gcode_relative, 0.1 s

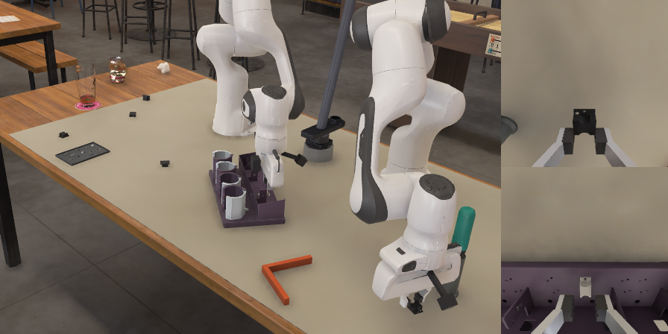R 343 83 60, 1 0 -100, 57 82 0, 23. L 502 649 66, 0 -1 -100, 92 -38 0, 22. Camera 1479 1069 888, -65 -61 -46, -70 72 4

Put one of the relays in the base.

T1 G91 G1 X-1.7 Y-2.5 Z15.8 A0.0 B0.0 C0.0 S40.4
T2 G91 G1 X-6.6 Y-19.5 Z9.8 A-0.5 B0.0 C-1.8 S14.6
